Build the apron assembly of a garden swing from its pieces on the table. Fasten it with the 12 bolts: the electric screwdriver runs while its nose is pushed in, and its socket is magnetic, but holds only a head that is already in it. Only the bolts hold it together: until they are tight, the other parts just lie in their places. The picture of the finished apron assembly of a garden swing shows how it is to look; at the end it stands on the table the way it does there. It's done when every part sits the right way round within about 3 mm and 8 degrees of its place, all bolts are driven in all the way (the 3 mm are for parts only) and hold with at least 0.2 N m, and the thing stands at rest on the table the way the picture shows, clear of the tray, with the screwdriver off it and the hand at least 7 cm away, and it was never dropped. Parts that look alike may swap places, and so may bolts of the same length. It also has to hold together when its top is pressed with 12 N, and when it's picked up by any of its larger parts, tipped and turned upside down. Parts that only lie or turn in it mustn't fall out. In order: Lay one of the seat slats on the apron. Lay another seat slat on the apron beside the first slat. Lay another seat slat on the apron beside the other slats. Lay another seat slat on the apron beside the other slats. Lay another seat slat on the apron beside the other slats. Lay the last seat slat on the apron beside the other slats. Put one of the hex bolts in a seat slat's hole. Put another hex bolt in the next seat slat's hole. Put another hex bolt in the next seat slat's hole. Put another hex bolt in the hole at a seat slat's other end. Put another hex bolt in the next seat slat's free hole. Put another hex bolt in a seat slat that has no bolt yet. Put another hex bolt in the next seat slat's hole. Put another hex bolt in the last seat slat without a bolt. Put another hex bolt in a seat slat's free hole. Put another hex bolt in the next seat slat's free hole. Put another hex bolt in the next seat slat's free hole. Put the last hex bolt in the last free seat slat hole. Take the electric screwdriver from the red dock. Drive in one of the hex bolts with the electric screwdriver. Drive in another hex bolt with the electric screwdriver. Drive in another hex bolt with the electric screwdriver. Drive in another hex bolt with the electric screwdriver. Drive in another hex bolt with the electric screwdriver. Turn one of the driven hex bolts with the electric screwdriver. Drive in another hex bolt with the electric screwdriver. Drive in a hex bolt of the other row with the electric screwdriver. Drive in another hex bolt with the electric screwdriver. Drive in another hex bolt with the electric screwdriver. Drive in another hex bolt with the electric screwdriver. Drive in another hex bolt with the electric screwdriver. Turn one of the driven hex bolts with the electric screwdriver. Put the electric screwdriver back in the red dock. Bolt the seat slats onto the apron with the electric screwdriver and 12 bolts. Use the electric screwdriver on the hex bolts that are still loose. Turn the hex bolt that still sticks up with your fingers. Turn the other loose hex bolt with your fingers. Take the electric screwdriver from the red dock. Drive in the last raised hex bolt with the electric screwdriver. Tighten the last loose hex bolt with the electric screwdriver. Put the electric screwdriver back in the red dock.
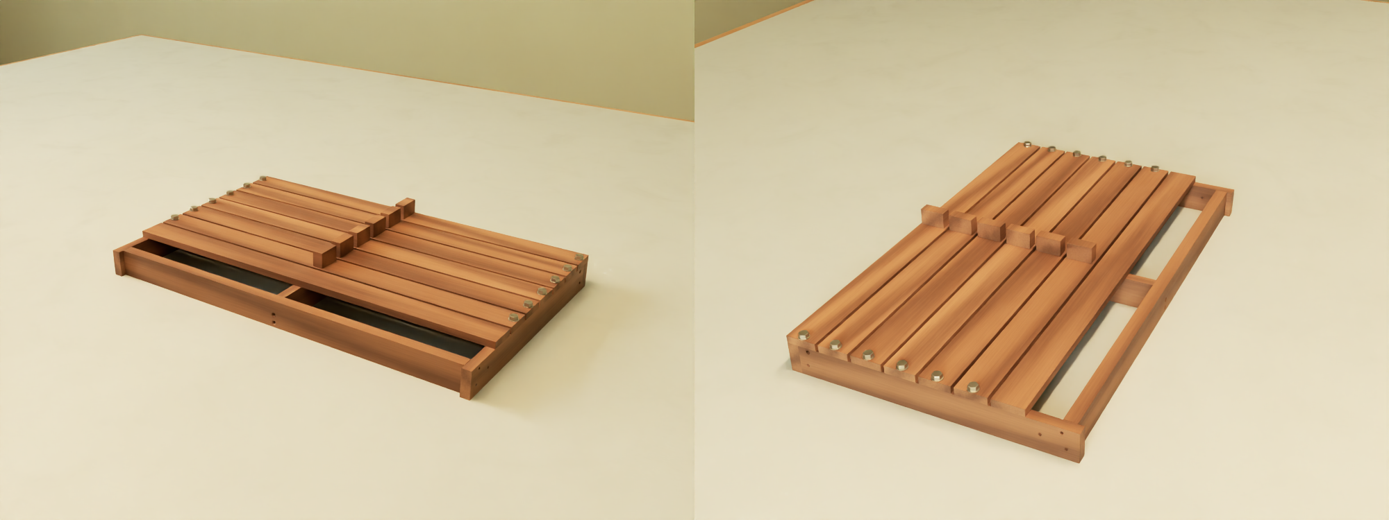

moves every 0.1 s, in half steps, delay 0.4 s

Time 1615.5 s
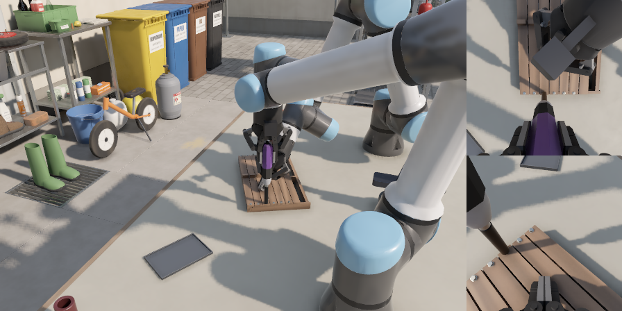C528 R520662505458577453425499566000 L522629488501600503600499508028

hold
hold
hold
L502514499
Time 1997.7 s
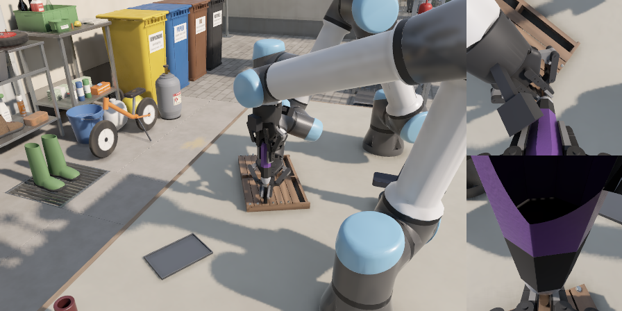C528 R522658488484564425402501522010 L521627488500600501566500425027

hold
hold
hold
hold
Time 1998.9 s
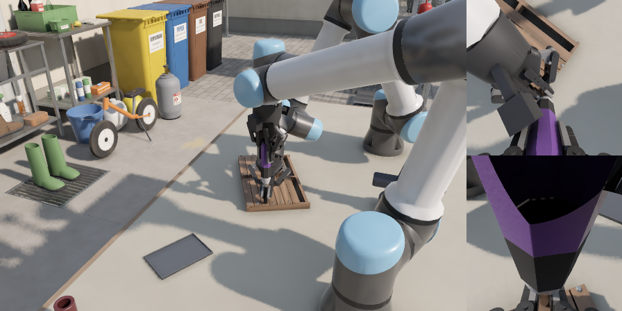C528 R522658488484564425402501522010 L521627488500600501566500425027

hold
hold
hold
hold
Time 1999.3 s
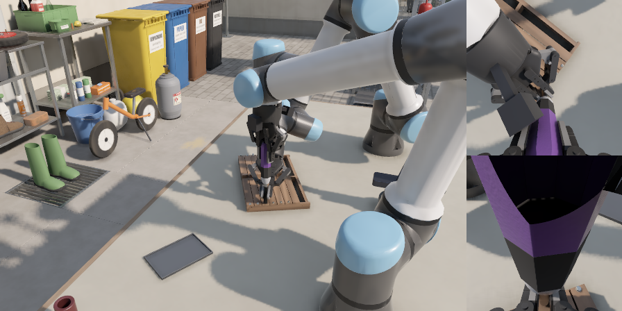C528 R522658488484564425402501522010 L521627488500600500566500425027

hold
hold
hold
hold
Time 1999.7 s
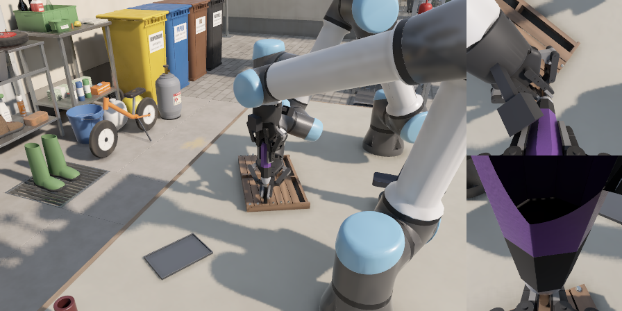C528 R522658488484564425402501522010 L521627488500600501566500425027

hold
hold
hold
hold
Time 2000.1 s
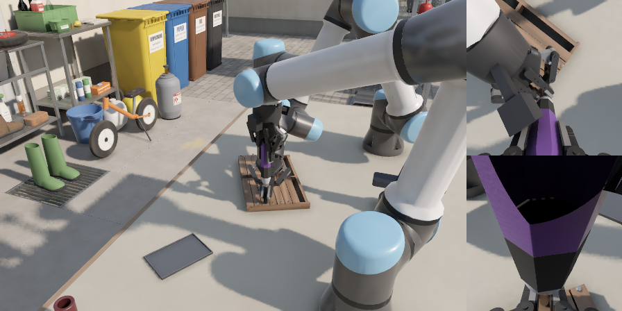C528 R522658488484564425402501522010 L521627488500600501566500425027

hold
hold
hold
hold
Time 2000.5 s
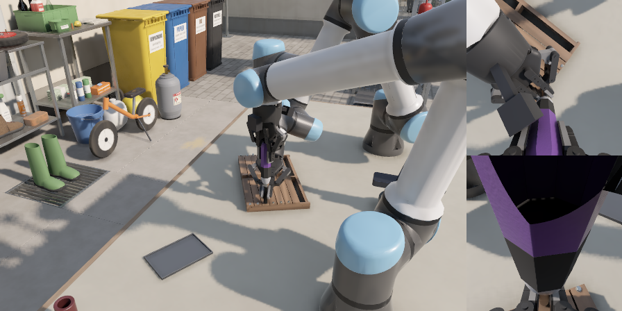C528 R522658488484564425402501522010 L521627488500600501566500425027

hold
hold
hold
hold
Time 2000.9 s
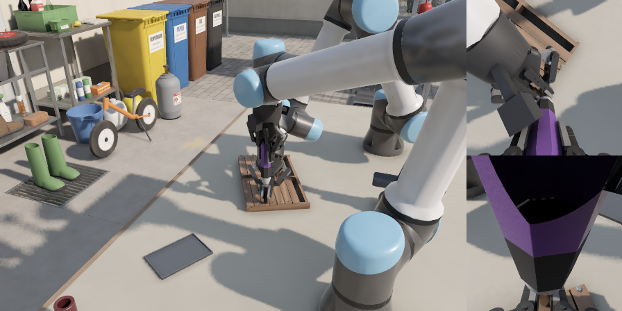C528 R522658488484564425402501522010 L521627488500600501566500425027

hold
hold
hold
hold
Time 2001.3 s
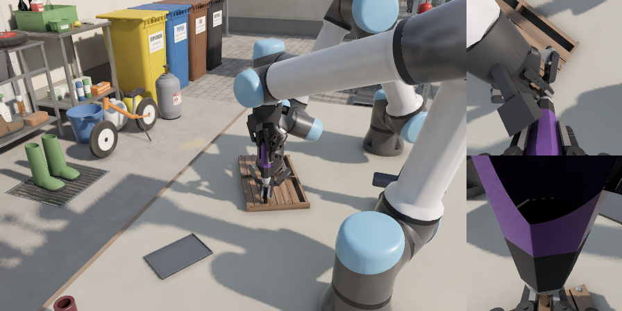C528 R522658488484564425402501522010 L521627488500600501566500425027

hold
hold
hold
hold
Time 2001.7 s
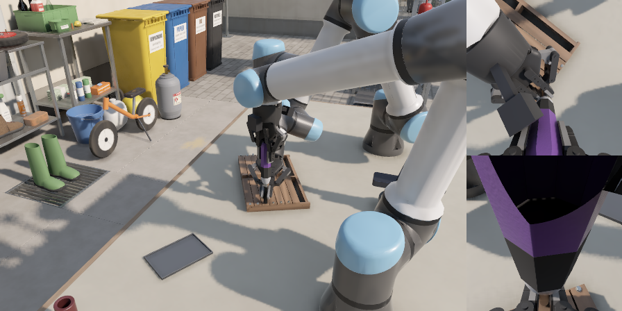C528 R522658488484564425402501522010 L521627488500600501566500425027

hold
R500500500501496502500
R500500500501492502500
R500500500501490502500
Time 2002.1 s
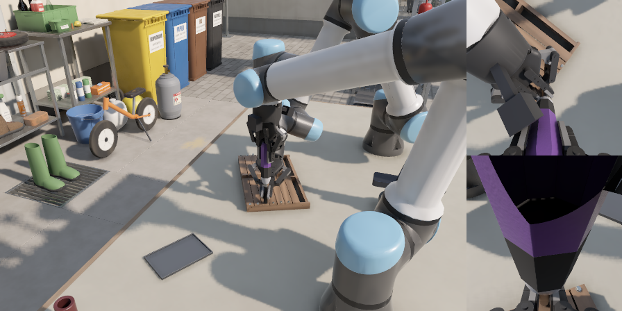C528 R522658488484564425402501522010 L521627488500600501566500425027

R500500500501490502500
R500500500501490502500
R500500500501492502500
R500500500501492502500
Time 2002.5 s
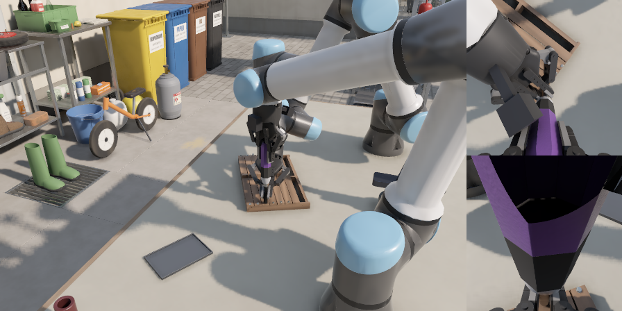C528 R522658488487564424402501518010 L521627488500600501566500425027

R500500500501490502500
R500500500501488502500
R500500500501490502500
R500500500502490504500
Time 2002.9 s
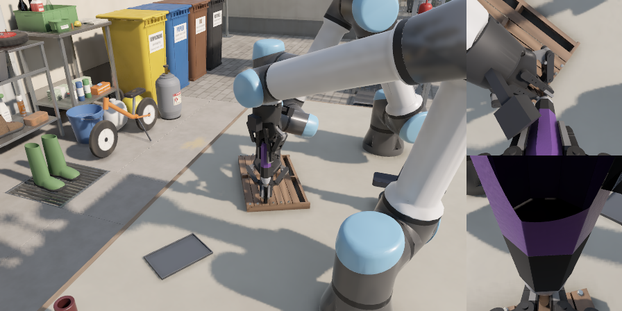C528 R522658488492564423401501511010 L521627488500600501566500425027

R500500500501490502500
hold
hold
hold
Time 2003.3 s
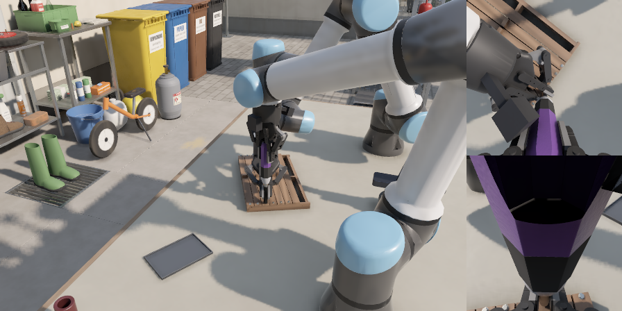C528 R522658488498564423400501503010 L521627488500600501566500425027

hold
hold
hold
hold
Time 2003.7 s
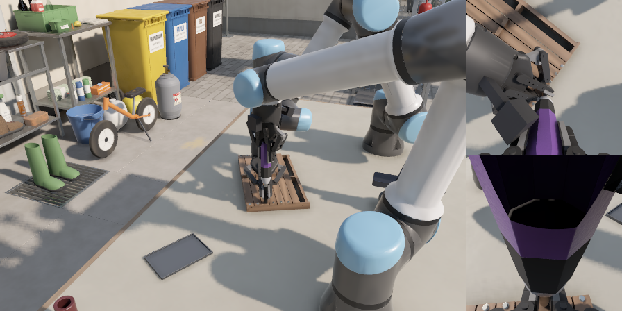C528 R522658488501564423400501500010 L521627488500600500566500425027

hold
hold
hold
hold
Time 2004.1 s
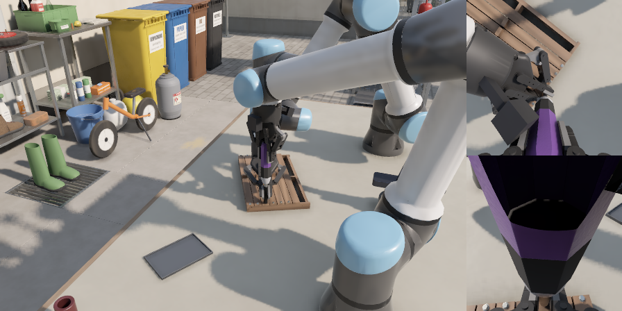C528 R522658488501564423400501500010 L521627488500600500566500425027

hold
hold
hold
hold
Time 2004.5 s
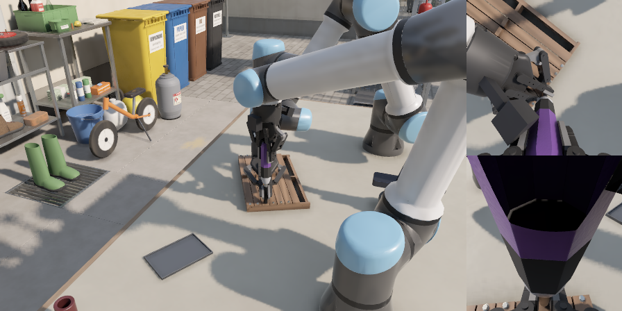C528 R522658488501564423400501500010 L521627488500600500566500425027

hold
hold
hold
hold
